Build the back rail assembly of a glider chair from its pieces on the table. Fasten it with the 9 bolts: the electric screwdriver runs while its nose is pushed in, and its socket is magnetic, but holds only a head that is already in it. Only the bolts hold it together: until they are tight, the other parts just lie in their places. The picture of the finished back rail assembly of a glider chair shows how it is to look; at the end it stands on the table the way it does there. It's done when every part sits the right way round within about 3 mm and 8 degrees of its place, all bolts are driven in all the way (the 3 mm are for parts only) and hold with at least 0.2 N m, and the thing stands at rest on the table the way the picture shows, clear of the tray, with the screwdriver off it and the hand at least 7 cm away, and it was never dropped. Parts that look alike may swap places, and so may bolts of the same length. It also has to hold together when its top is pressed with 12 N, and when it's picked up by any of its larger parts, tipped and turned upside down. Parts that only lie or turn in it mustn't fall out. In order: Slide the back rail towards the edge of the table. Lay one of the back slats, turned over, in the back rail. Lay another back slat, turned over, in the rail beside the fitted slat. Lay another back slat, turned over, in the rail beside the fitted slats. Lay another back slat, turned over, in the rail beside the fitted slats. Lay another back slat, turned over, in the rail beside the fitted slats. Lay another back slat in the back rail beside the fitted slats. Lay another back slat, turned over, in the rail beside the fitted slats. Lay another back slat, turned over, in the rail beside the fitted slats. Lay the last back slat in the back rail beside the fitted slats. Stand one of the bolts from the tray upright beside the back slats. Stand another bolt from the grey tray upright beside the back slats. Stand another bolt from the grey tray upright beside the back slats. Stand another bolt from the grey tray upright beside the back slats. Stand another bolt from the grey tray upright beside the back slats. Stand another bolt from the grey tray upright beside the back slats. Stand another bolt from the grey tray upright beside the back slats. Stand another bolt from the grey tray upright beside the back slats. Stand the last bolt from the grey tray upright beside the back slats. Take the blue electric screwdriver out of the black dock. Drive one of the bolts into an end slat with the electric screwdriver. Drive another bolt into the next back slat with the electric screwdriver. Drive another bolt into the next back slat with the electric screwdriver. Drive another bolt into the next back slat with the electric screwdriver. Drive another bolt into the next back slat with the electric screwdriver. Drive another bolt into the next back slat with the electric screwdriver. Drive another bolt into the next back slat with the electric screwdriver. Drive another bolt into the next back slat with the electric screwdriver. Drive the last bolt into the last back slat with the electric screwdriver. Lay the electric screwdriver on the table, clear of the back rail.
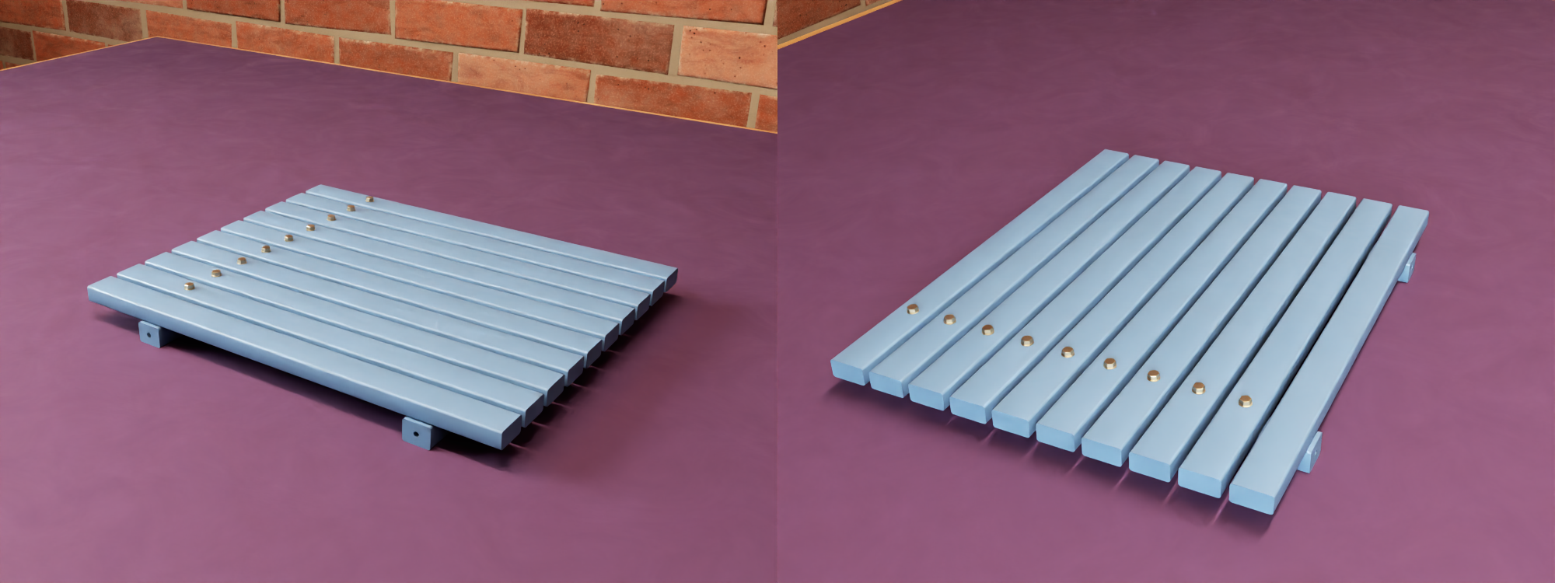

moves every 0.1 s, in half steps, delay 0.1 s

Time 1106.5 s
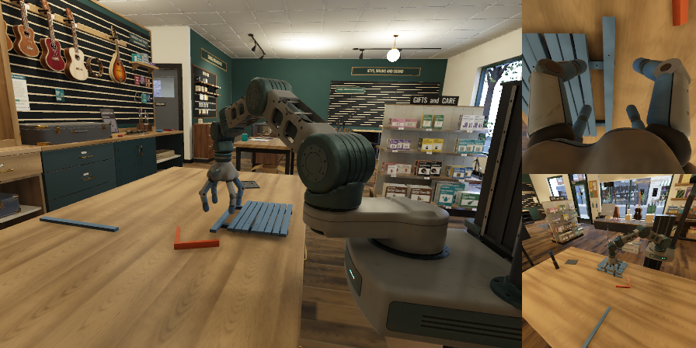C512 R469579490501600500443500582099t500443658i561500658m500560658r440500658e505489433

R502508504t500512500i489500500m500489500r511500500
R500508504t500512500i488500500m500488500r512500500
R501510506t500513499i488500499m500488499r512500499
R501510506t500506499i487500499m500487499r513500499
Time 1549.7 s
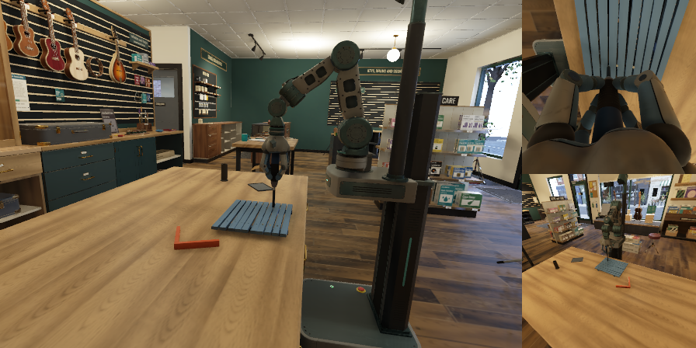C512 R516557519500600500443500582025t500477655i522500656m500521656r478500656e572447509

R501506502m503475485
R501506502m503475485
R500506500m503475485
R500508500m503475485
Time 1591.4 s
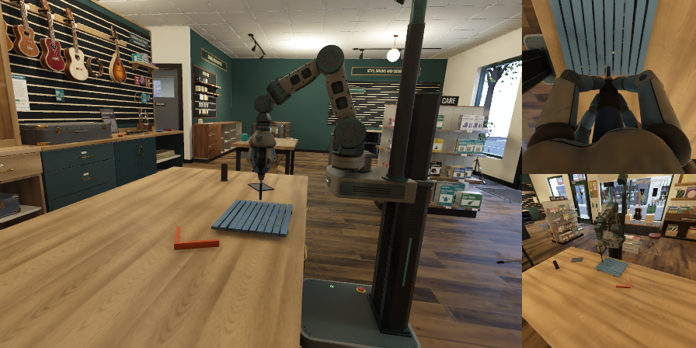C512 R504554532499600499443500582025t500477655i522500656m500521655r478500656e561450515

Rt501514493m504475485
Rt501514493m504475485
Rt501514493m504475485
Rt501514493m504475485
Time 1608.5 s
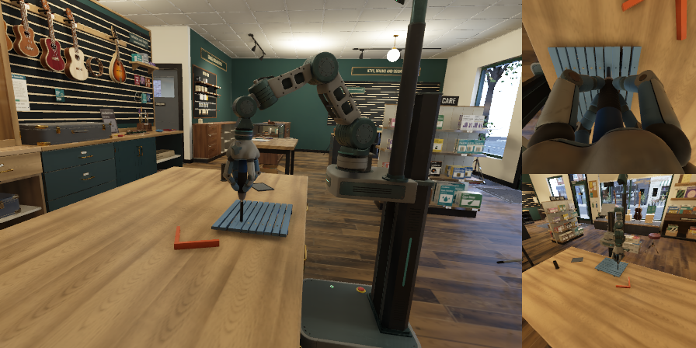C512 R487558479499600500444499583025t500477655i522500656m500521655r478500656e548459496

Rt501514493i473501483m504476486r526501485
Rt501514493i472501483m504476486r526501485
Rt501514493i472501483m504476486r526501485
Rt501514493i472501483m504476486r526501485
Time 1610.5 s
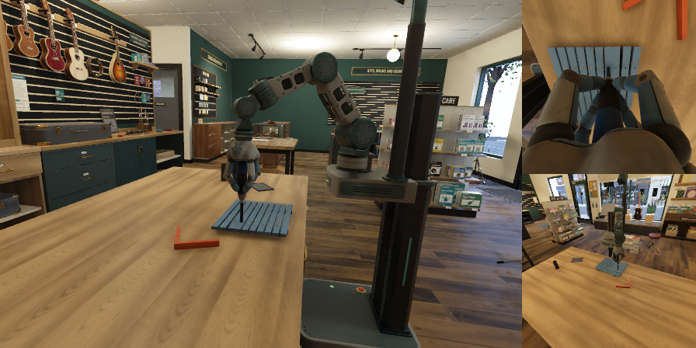C512 R486559479499600500444500583025t500477655i521500656m500521655r478500656e548460496

Rt501514493i472502483m504476486r526502485
Rt501514493i472502483m504476486r526502485
Ri473502484m504476486r526502485
Ri473502484m504476486r526502485
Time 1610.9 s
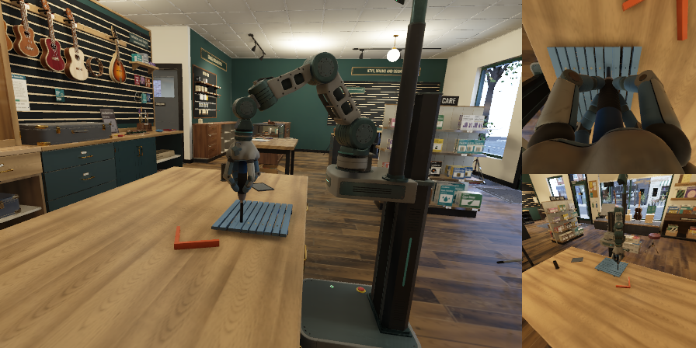C512 R486559479499600500444499583025t500477655i522500656m500521655r478500656e548460496

Rt501514493i472502483m504476486r526502485
Rt501514493i472502483m504476486r526502485
Rt501514493i472502483m504476486r526502485
Rt501514493i473502483m504476486r526502485
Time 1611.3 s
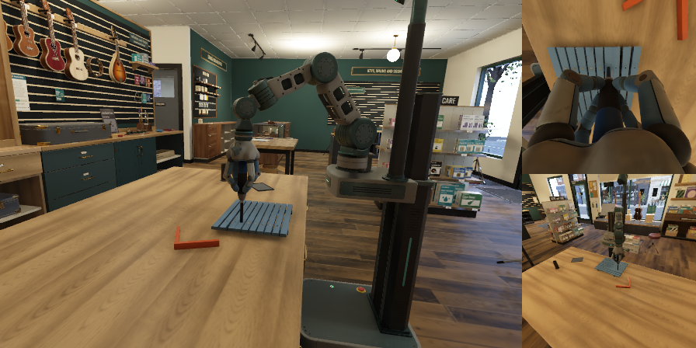C512 R486559479499600500444500583025t500477655i522500656m500521655r478500656e548460496

Rt501514493i473502483m504476486r526502485
Rt501514493i472502483m504476486r526502485
R500504500t501514493i472502483m504476486r526502485
R503496501t501514493i472502483m504476486r526502485
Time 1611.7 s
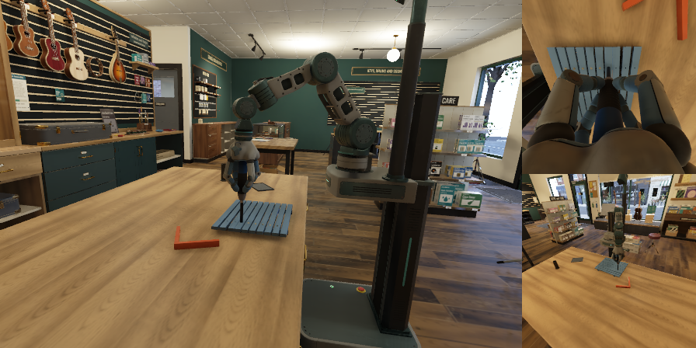C512 R486559479499600500444500583025t500477655i522500656m500521655r478500656e548460496

R503488501t501514493i472502483m504476486r526502485
R503482507t501514493i473502483m505476486r526502485
R503472518i472502483m505476486r526502485
R508472540t501514493i471502482m505476486r526502485
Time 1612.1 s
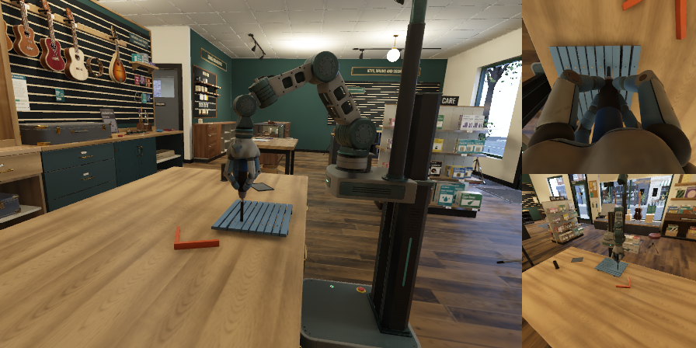C512 R487555481499600500444499583025t500477655i522500656m500521655r478500656e550458497

R512484564t501514493i471502482m505476486r526502485
R514490583t501514493i471502482m505476486r526502485
R516492593i472502483m505476486r526502485
R516492595500498500500i472502483m505476486r526502485
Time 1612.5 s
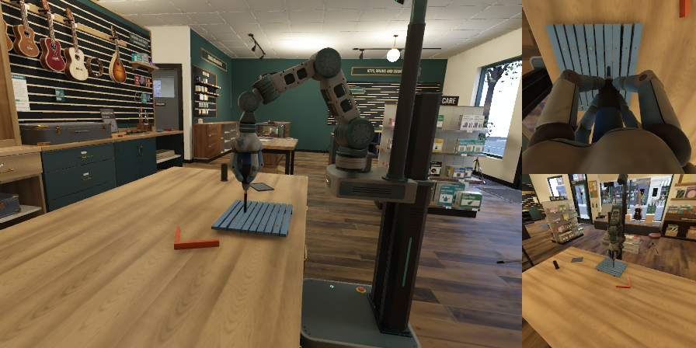C512 R490553497499600500444500583025t500477655i522500656m500521655r478500656e554454504

R518494594t501514493i471502482m505476486r526502485
R518494594t501514493i471502482m505476486r526502485
R517494591t501514493i471502482m505476486r526502485
R513498573i472502483m505476486r526502485e506500519
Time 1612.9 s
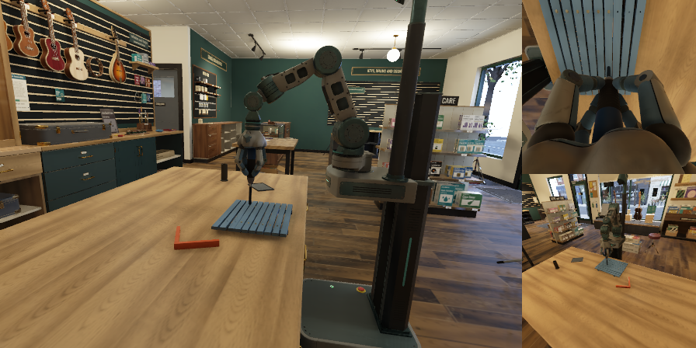C512 R494552517499600500443500582025t500477655i522500656m500521655r478500656e557451511

R508506549i472502483m505476486r526502485
R505512522t501514493i471502482m505476486r526502485
R501512508t501514493i471502482m505476486r526502485
R501508502t501514493i471502482m505476486r526502485
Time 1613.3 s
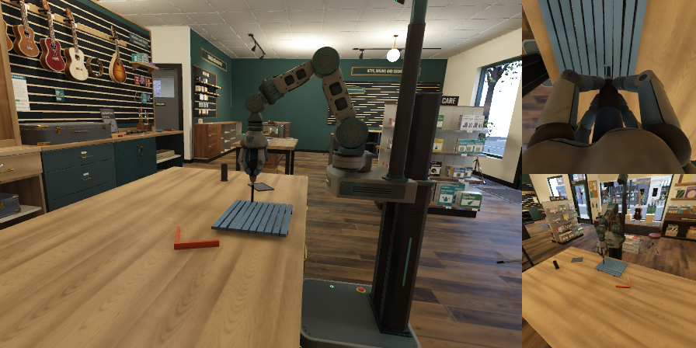C512 R495554524499600500443500582025t500477655i522500656m500521655r478500656e556452513

R500502500i472502483m505476486r526502485
Ri472502483m505476486r526502485
Rt501514493i471502482m505476486r526502485
Rt501514493i471502482m505476486r526502485
Ri471502483m505476486r526502485
Ri472502483m505476486r526502485
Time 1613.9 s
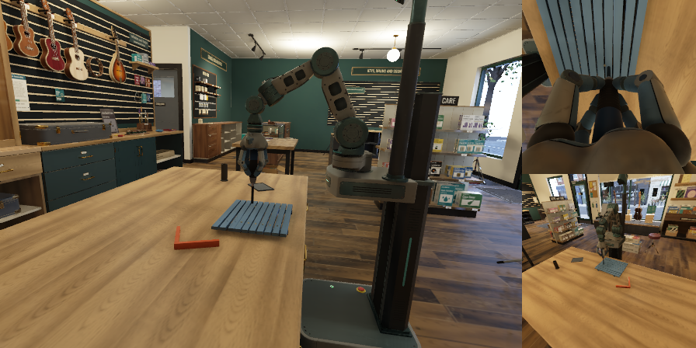C512 R495555523499600500443500582025t500477655i522500656m500521655r478500656e556452513

Ri472502483m505476486r526502485
Ri471502482m505476486r526502485
Ri471502482m505476486r526502485
Ri471502482m505476486r526502485
Rt501514493i471502482m505476486r526502485
Rt501514493i471502482m505476486r526502485
Rt501514493i471502482m505476486r526502485
Rt501514493i471502482m505476486r526502485
Rt501514493i471502482m505476486r526502485
Rt501514493i471502482m505476486r526502485
Rt501514493i471502482m505476486r526502485
R502498499t501514493i471502482m505476486r526502485
R506502499t501513493i471502482m505476486r526502485
R510504498t501513493i471502482m505476486r526502485
R514506496t501514493i471502482m505476486r526502485
R514508496t501514494i471502482m505476486r526502485
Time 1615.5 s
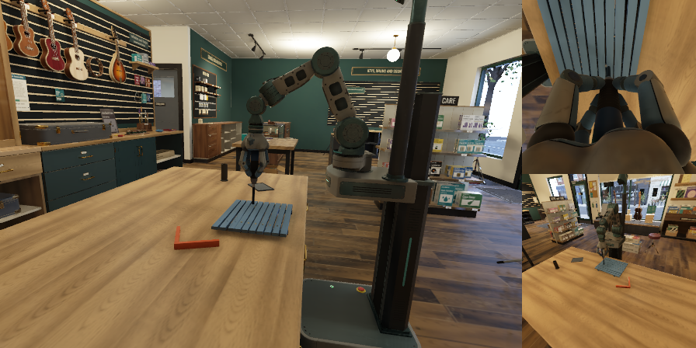C512 R497556523499600500443500582025t500477655i522500656m500521655r478500656e557452513

R510508498t501514494i471502482m505476486r526502485
R506506499t501514494i471502482m505476486r526502485
R502506499t501514493i471502482m505476486r526502485
R500506500t501514493i472502483m505476486r526502485
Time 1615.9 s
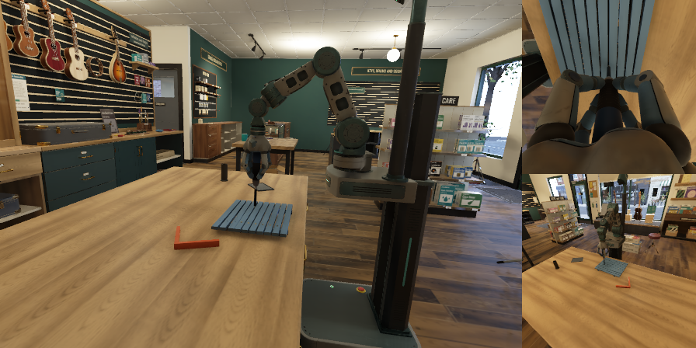C512 R498558523499600500443499582025t500477655i522500656m500521655r478500656e557452513

R500510500t501514493i472502483m505476486r526502485
R500510500t501514493i471502482m505476486r526502485
R500510500t501513493i472502482m505476486r526502485
R500510500i472502483m505476486r526502485
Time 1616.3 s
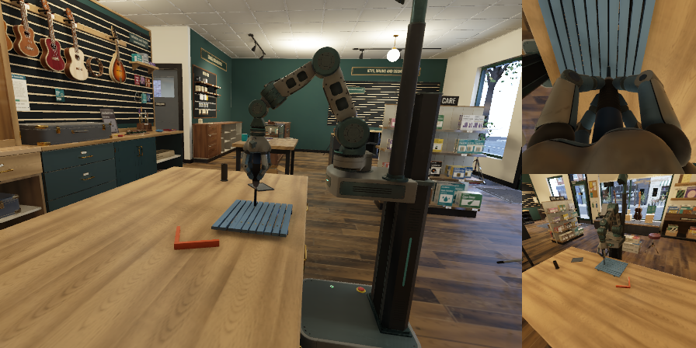C512 R498558523499600500443499582025t500477655i522500656m500521655r478500656e556452513

Rt501513493i472502483m505476486r526502485
Rt501514494i473502484m505476486r526502485
Rt501514494i473502484m505476486r526502485
Rt501513494i472502483m505476486r526502485
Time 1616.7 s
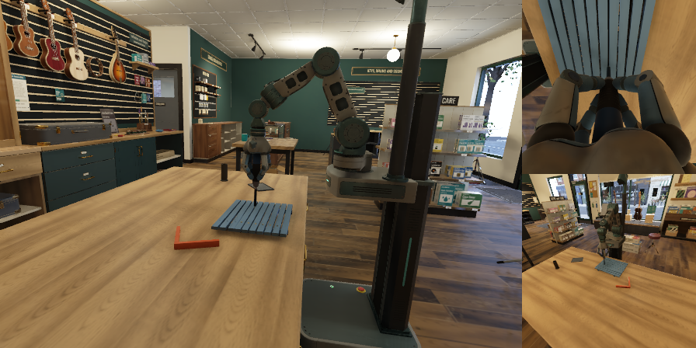C512 R498559523499600500443500582025t500477655i522500656m500521655r478500656e556452513

Rt501514494i472502483m505476486r526502485
Rt501514493i473502483m505476486r526502485
Rt501514493i473502483m505476486r526502485
Rt501514494i473502484m505476486r526502485
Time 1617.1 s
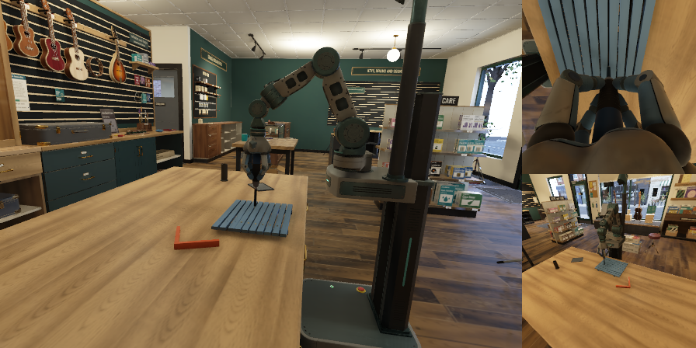C512 R498559523499600500443500582025t500477655i522500655m500521655r478500656e556452513

R500506500t501513494i472502483m505476486r526502485
R499500498t501513494i472502483m505476486r526502485
R499492498t501514494i472502483m505476486r526502485
R500484500t501514494i472502483m505476486r526502485
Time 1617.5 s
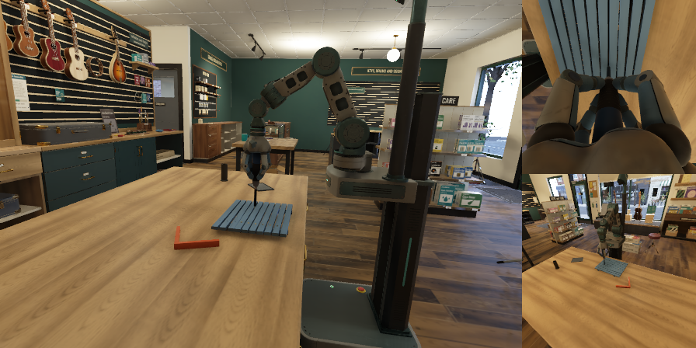C512 R498558522499600500443500582025t500477655i522500656m500521655r478500656e557452513

R496476502i471502482m505476486r526502485
R493466503t501514493i471502482m505476486r526502485
R489472505t501514493i471502482m505476486r526502485
R483482507t501514493i472502482m505476486r526502485
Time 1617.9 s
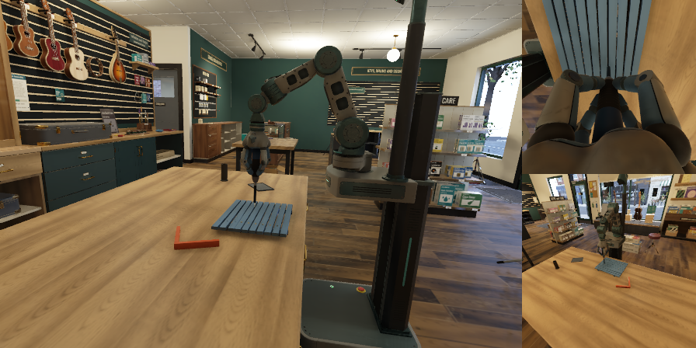C512 R496552523499600500443499582025t500477656i522500656m500521655r478500656e558451513

R485494506t501514493i472502483m505476486r526502485
R493502503i472502483m505476486r526502485
R499502503500502500500t501514493i471502482m505476486r526502485
R501500502t501514493i471502482m505476486r526502485
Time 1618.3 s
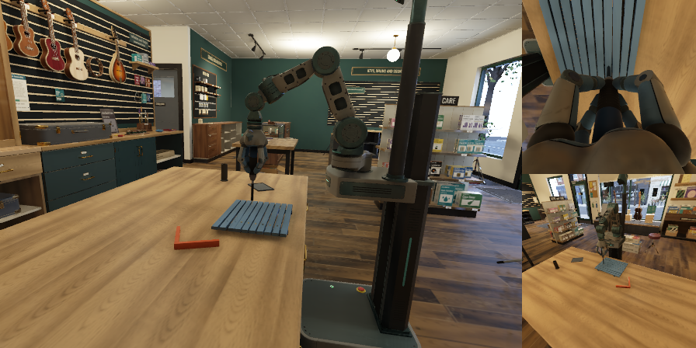C512 R495552524500600500444500583025t500477656i522500656m500521655r478500656e556451513

Ri472502483m505476486r526502485
Rt501514493i472502483m505476486r526502485
Ri472502483m505476486r526502485
Rt501514493i471502482m505476486r526502485
Rt501514493i471502482m505476486r526502485
Rt501514493i472502483m505476486r526502485
Rt501514493i472502483m505476486r526502485
Ri472502483m505476486r526502485
Rt501514493i471502482m505476486r526502485
Rt501514493i471502482m505476486r526502485
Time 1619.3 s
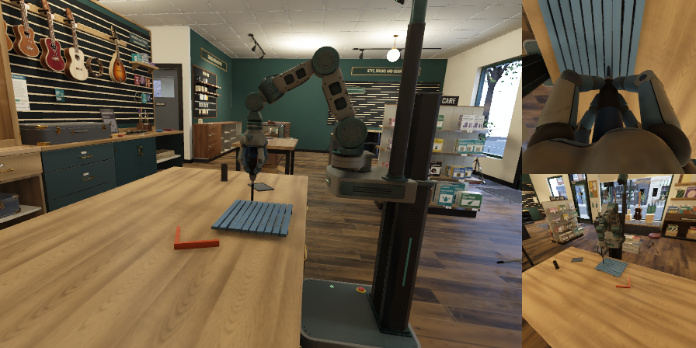C512 R495552524500600500444500583025t500477655i522500656m500521655r478500656e556451513

Rt501514493i472502483m505476486r526502485
Rt501514493i472502483m505476486r526502485
Rt501514493i472502483m505476486r526502485
Rt501514493i471502482m505476486r526502485
Rt501514493i471502482m505476486r526502485
R499498494t501514493i472502483m505476486r526502485
R494496481t501514493i472502483m505476486r526502485
R488494462t501514493i472502483m505476486r526502485
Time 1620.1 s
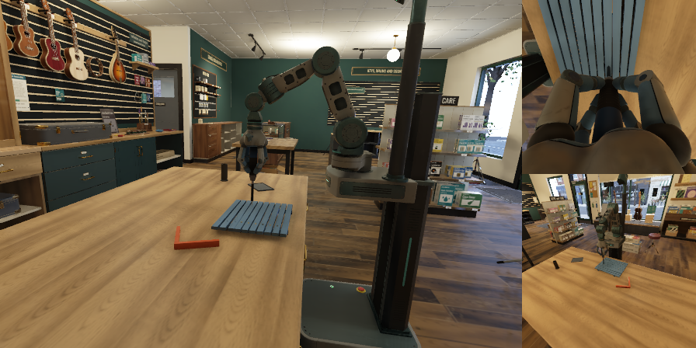C512 R494552522500600500444500583025t500477655i522500656m500521655r478500656e556451513

R481494441t501514493i471502482m505476486r526502485
R477492425t501514493i471502482m505476486r526502485
R476490417t501514493i472502483m505476486r526502485
R473490416t501514493i472502483m505476486r526502485
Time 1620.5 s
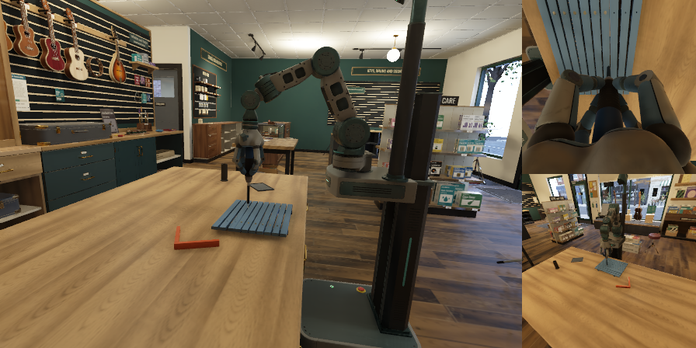C512 R489551507500600500444500583025t500477655i522500656m500521655r478500656e554453508

R474490418t501514493i472502483m505476486r526502485
R474490418t501514493i471502482m505476486r526502484
R476490417t501514493i471502482m505476486r526502485
R480492426t501514493i472502483m505476486r526502485
